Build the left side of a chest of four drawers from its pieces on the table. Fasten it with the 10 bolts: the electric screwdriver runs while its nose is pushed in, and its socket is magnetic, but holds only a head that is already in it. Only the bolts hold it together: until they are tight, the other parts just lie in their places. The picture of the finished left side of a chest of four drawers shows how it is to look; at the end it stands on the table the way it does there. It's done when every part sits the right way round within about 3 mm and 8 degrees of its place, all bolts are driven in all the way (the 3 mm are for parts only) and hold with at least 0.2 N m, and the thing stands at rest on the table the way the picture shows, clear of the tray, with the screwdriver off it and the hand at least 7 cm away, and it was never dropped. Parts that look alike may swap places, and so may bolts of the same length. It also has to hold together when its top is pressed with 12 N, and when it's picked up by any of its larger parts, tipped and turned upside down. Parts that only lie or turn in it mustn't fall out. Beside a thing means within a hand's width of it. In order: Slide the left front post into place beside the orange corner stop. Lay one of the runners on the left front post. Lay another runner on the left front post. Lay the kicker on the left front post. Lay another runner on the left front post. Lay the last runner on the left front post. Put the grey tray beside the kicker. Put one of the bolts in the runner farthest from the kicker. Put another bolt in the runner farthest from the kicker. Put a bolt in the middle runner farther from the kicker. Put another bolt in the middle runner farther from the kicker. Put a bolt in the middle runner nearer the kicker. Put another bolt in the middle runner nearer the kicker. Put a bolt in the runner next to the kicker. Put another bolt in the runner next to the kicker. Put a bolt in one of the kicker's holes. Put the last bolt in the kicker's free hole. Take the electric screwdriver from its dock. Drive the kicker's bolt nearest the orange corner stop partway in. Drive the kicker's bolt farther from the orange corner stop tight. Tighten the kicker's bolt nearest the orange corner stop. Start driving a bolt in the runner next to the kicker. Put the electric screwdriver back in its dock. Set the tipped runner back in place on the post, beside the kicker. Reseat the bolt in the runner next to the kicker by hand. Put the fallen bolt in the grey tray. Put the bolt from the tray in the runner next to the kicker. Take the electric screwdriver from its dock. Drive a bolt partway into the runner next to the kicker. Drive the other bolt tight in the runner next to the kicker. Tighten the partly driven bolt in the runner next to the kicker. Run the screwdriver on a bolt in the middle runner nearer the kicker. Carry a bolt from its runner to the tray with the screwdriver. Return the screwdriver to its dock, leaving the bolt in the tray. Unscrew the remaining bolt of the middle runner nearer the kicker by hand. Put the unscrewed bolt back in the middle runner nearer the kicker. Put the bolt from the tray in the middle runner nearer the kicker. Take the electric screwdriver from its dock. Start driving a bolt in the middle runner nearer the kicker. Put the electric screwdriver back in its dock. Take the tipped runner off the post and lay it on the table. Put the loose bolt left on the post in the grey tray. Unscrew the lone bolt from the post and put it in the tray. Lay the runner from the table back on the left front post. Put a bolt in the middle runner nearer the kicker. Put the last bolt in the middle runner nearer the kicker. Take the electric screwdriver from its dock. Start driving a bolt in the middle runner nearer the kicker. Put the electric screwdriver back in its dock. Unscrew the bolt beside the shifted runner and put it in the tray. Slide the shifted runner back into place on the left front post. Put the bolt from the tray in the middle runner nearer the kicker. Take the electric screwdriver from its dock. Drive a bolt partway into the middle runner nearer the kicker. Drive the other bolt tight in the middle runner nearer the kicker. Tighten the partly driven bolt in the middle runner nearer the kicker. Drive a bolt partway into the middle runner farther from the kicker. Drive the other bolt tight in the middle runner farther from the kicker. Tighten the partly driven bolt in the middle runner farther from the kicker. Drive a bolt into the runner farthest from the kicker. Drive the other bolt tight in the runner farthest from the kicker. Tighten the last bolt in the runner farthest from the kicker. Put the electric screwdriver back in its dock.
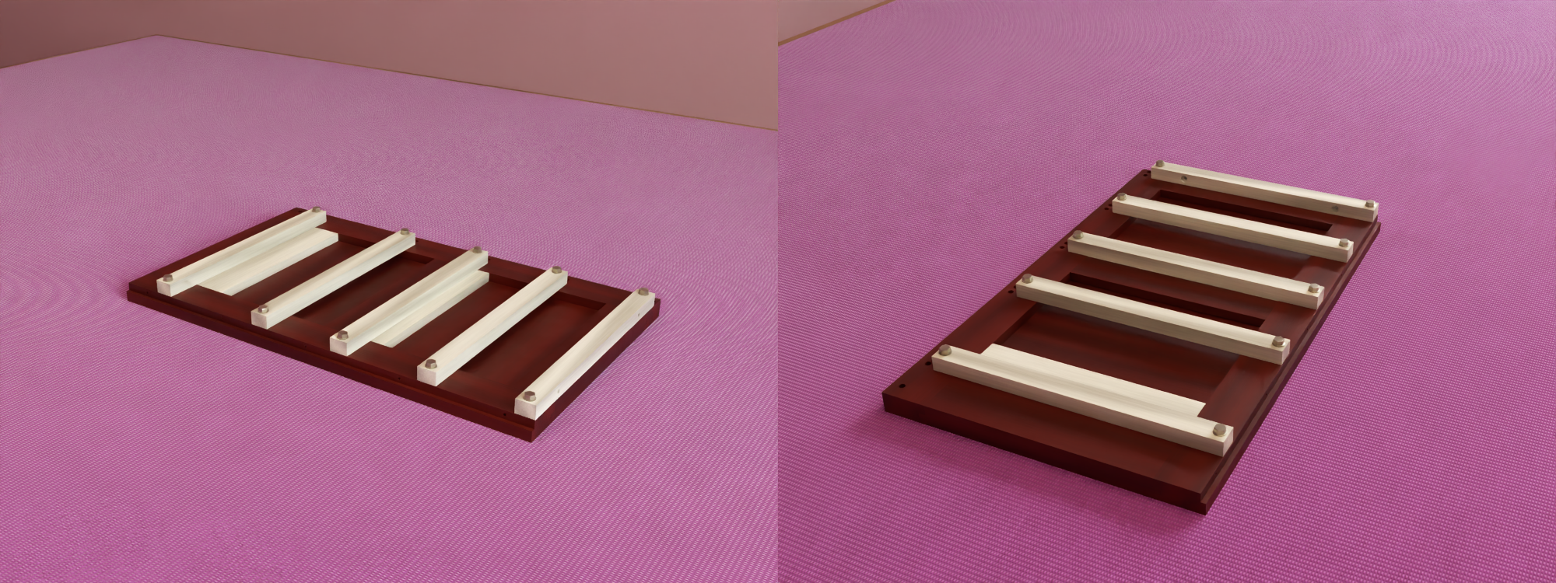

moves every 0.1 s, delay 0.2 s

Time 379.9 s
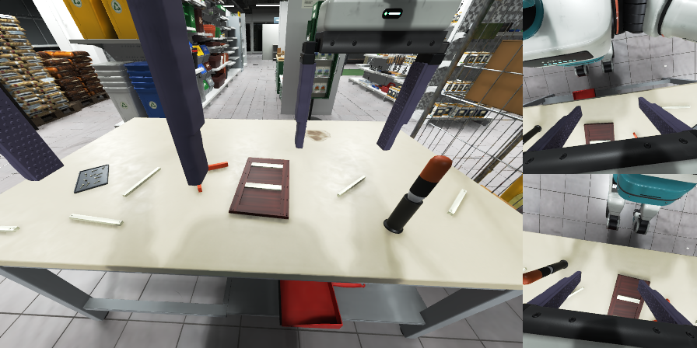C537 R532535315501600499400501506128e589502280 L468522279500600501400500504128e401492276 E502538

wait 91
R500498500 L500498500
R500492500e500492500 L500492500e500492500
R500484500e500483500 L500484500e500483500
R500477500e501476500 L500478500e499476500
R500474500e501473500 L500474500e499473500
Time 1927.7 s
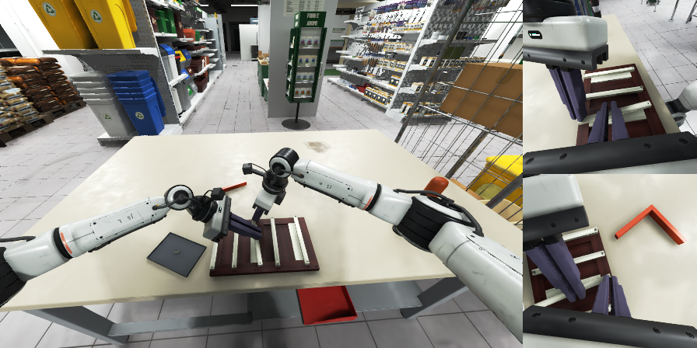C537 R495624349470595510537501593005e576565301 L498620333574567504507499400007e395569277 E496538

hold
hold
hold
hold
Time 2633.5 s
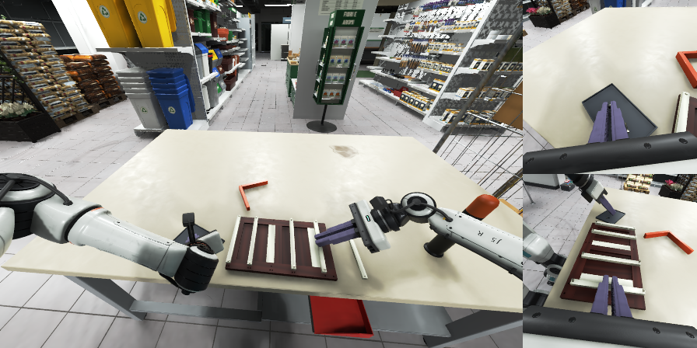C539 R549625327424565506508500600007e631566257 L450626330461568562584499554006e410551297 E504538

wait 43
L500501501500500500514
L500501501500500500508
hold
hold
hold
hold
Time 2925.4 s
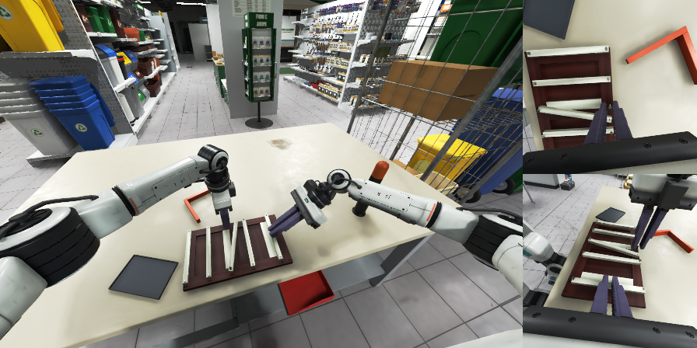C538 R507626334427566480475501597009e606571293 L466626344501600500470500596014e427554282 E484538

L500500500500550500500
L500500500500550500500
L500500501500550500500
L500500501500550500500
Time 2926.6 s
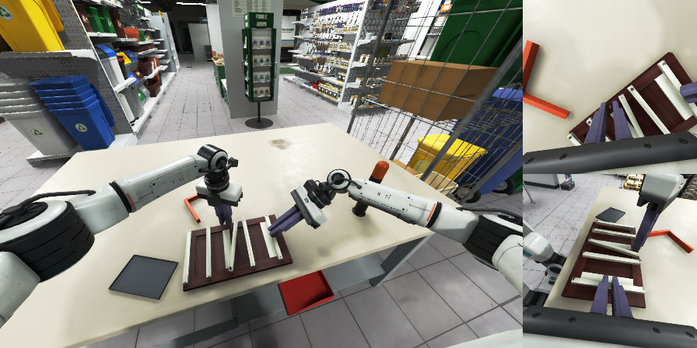C538 R507626334427566480475501597009e606571293 L467626347500600499593500463014e426552283 E484538

L501500500500550500500
L500500500500549500500
L499500500499549500500
L499500500499550500500
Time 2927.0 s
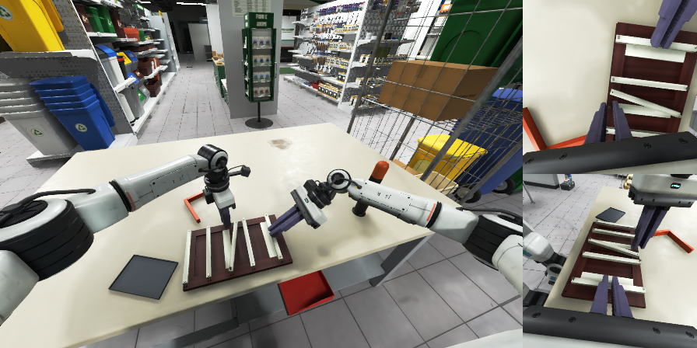C538 R507626334427566480475501597009e606571293 L469626347499600500543500410014e426551283 E484538

L500501500500550500500
L500501500500550500500
L500500500500550500500
L500500501500550500500
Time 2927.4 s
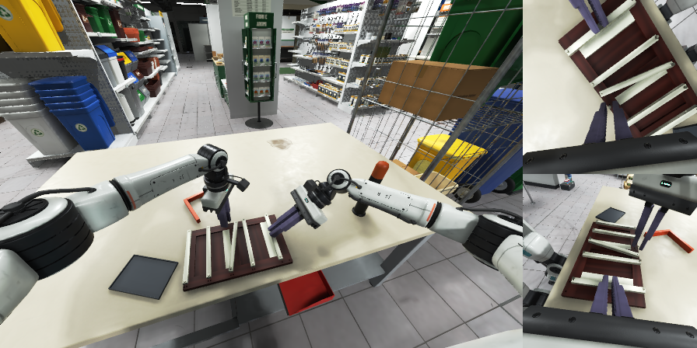C538 R507626334427566480475501597009e606571293 L469626346499600500469500405014e426550283 E484538

L500500501500550500500
L500500500500550500500
L500500500500550500500
L500501500500550500500
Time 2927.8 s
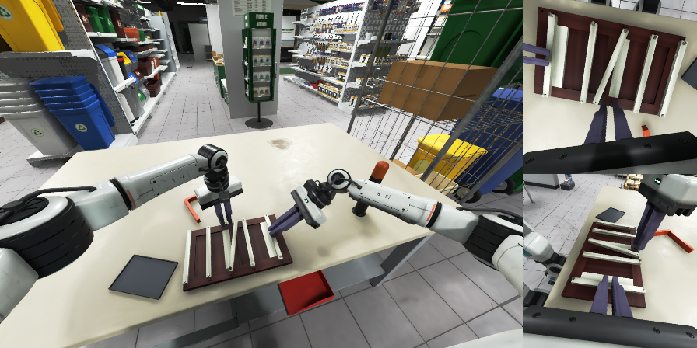C538 R507626334427566480475501597009e606571293 L469626344500600501412500452014e427550283 E484538

L500501500500544500500
L500500500500525500500
hold
hold
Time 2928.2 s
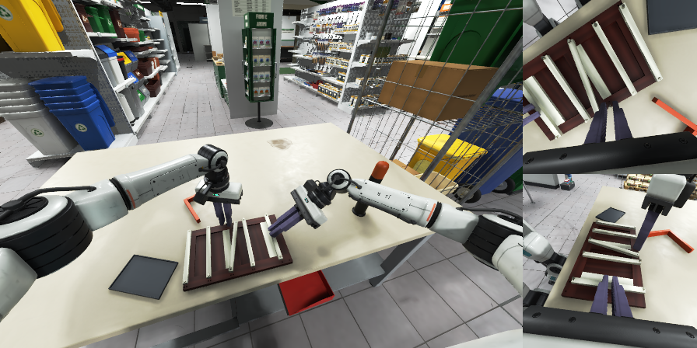C538 R507626334427566480475501597009e606571293 L468626344501600501401501517014e426550283 E484538

L500501500500500500486
hold
hold
hold
hold
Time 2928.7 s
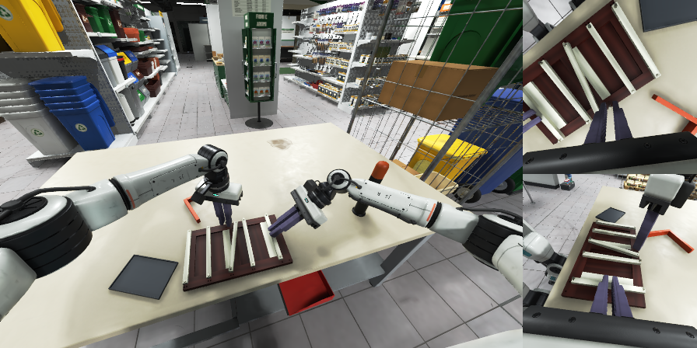C538 R507626334427566480475501597009e606571293 L468626344501600501402501520014e426550283 E484538

hold
hold
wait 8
L500500501500488500500
L500500501500468500500
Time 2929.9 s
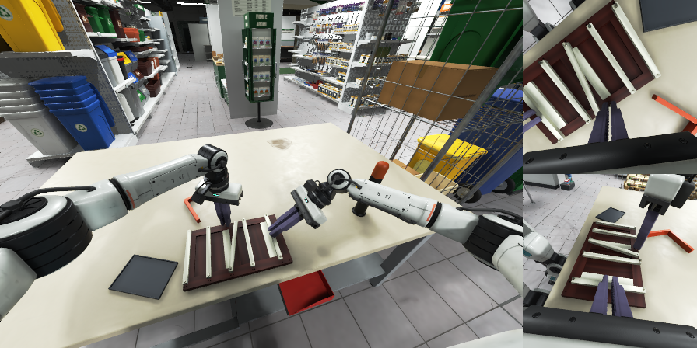C538 R507626334427566480475501597009e606571293 L468626344501600501402501519006e426550283 E484538

L500500501500455500500
L500500501500451500500
L500500501500450500500
L500500501500450501500
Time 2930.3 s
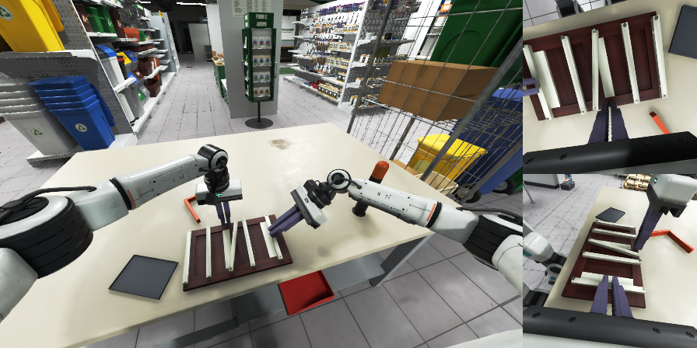C538 R507626334427566480475501597009e606571293 L469626344500600501405501470006e427550283 E484538

L500500501500450501500
L499500500501450500500
L499500500501450500500
L499500500500450500500
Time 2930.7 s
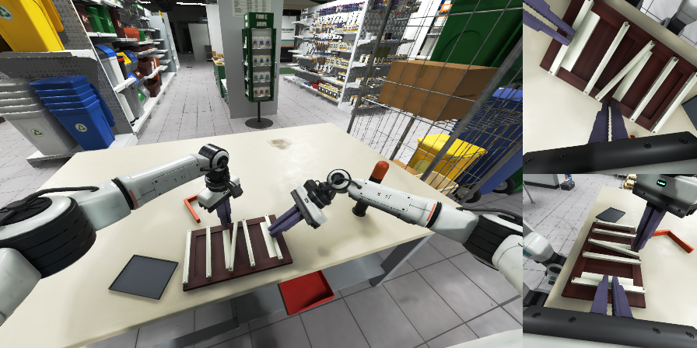C538 R507626334427566480475501597009e606571293 L470626345499600500451500413006e427550283 E484538

L499500500499450500500
L499500500500450500500
L499500500500450500500
L499500500500450500500e500505499
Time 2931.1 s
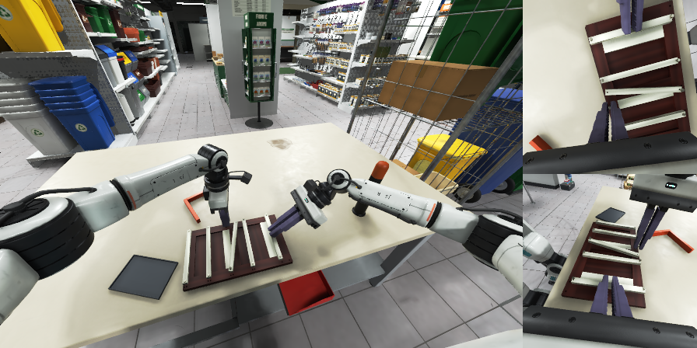C538 R507626334427566480475501597009e606571293 L469626347499600500524500403006e426550283 E484538

L499500500499450500500
L500500500500450501500
L500500500500450501500
L500500500500451500500
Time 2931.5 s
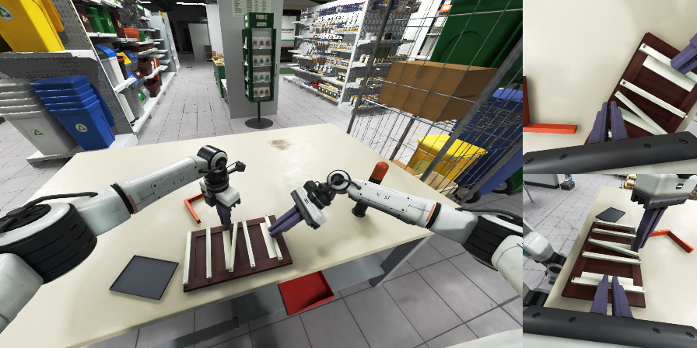C538 R507627334427566481475501597009e606571293 L468627347500600499584499446006e426553283 E484538

L500500500500450500500
L500500500500450500500
L500500500500450500500
L500500500500450500500
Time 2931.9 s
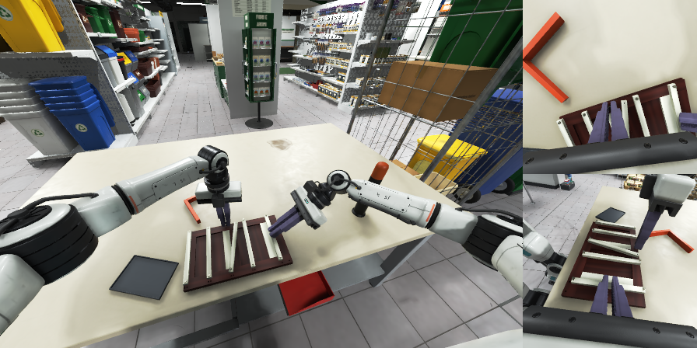C538 R507627334427566480475501597009e606571293 L466626347500600499598500519006e427553283 E484538

L501500500500450500500
L501500500500450500500
L501500500500450500500
L501500500500450500500
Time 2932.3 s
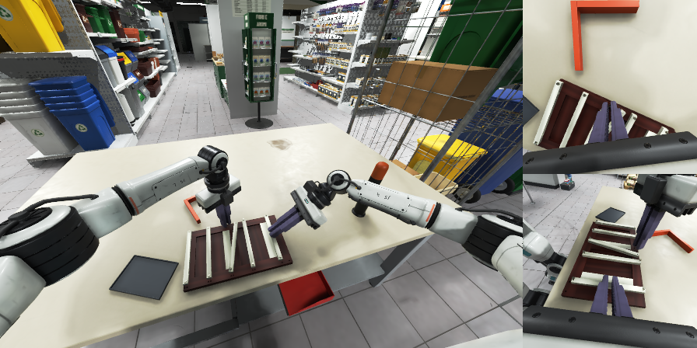C538 R507627334427566480475501597009e606571293 L466626346501600499559500581006e427554283 E484538

L501500500500450499500
L501500500500451499500
L501499500500462499500
L501498501500481500500
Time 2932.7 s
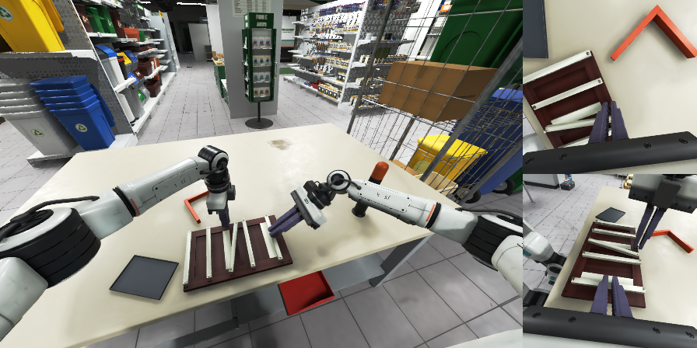C538 R507627334427566481475501597009e606571293 L466626344501600500487500599006e427555282 E484538

hold
hold
hold
hold
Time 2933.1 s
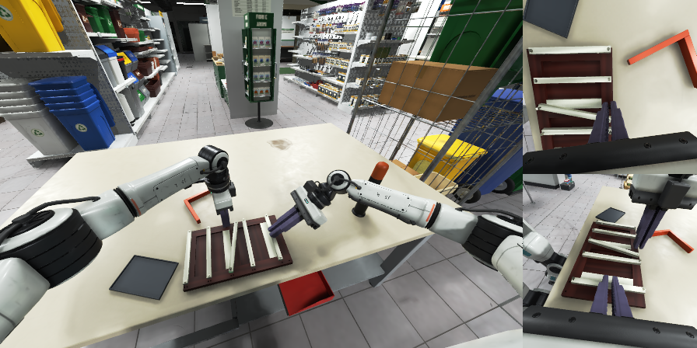C538 R507627334427566480475501597009e606571293 L466626344501600500462500593006e427555282 E484538

hold
hold
hold
hold
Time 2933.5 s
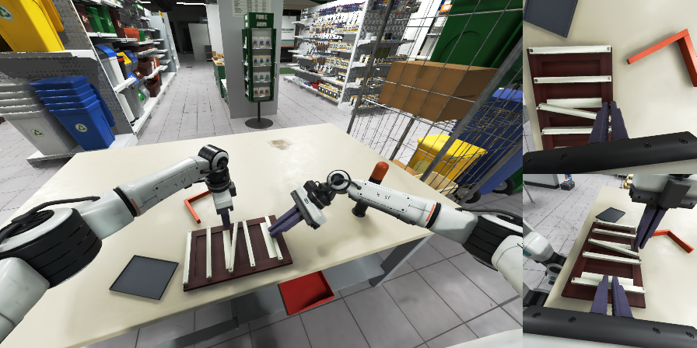C538 R507627334427566481475501597009e606571293 L467626344501600501463500593006e427555282 E484538

hold
hold
hold
hold
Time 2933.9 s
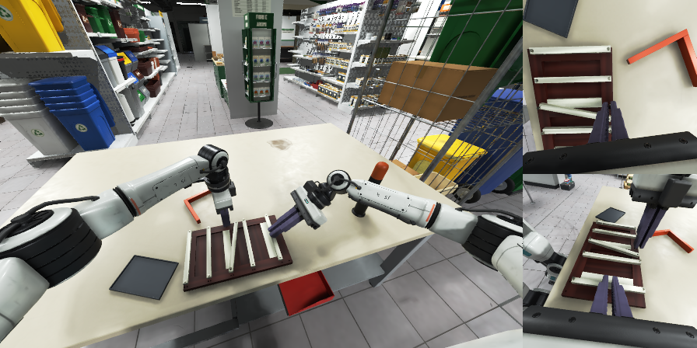C538 R507627334427566481475501597009e606571293 L467626344501600500463500593006e427555282 E484538

hold
hold
hold
L500500500
hold
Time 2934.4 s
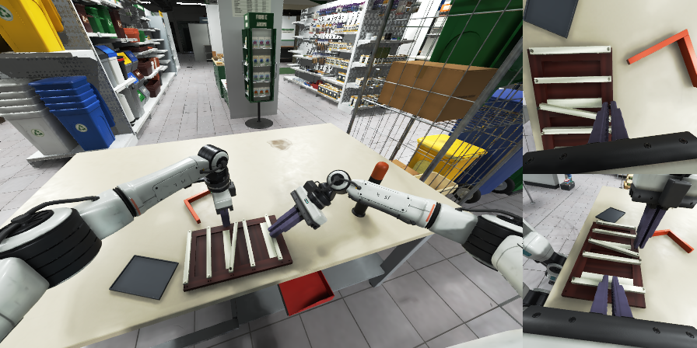C538 R507627334427566481475501597009e606571293 L467626344501600500462500593006e427555282 E484538

hold
hold
hold
hold
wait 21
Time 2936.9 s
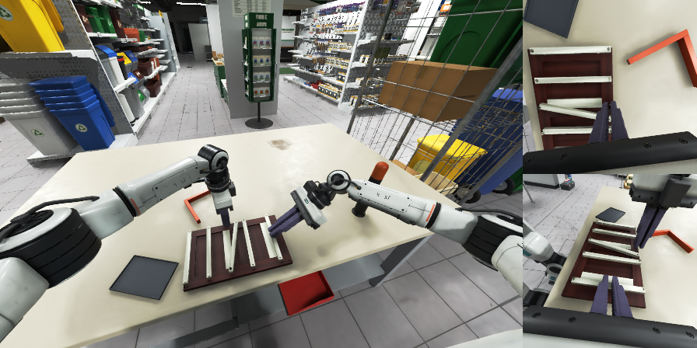C538 R507627334427566481475501597009e606571293 L467626344501600500463500593006e427555282 E484538

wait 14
L500499500
L500498500
L500498501
L500497500
L500496500
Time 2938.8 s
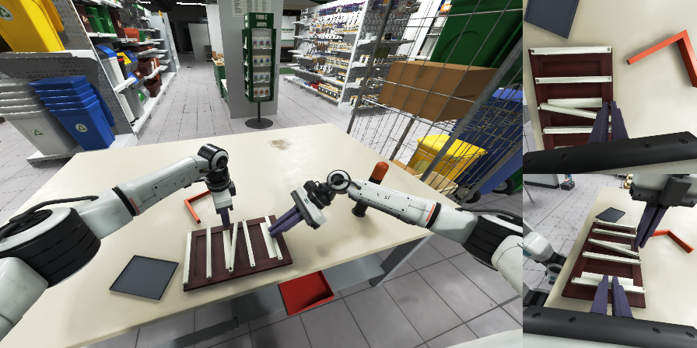C538 R507627334427566481475501597009e606571293 L466625344501600500462500593006e427555282 E484538

L500496500
L500496500
L500497501
hold
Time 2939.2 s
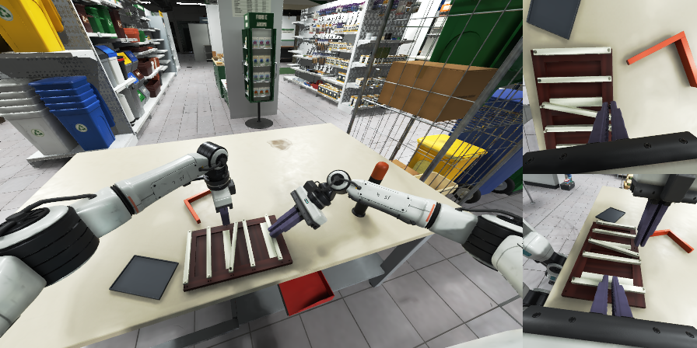C538 R507627334427566481475501597009e606571293 L467624344501600500462500593006e426554283 E484538

L500500500
hold
hold
hold
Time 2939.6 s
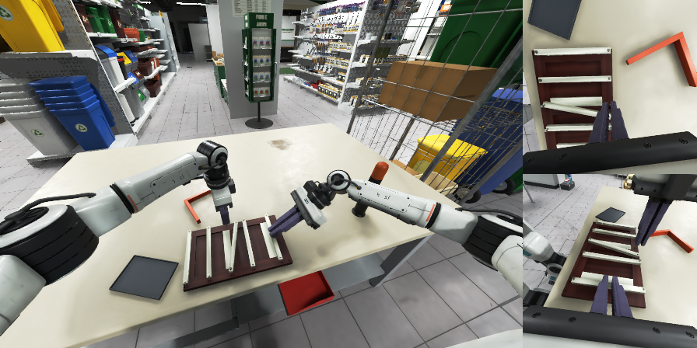C538 R507627334427566481475501597009e606571293 L466623344501600500463500593006e426554283 E484538

hold
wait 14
L500497500
L498489499500501500500
L494485497501503502500
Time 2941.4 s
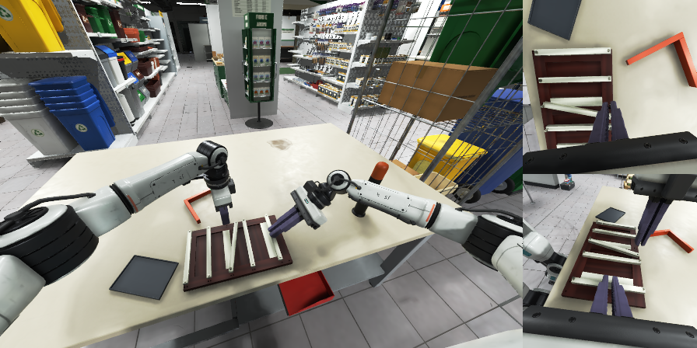C538 R507627334427566481475501597009e606571293 L466623344501600500463500593006e426554283 E484538

L486490491503508506500
L478498484505512508500
L474502481505514509500
L473504481505514511500
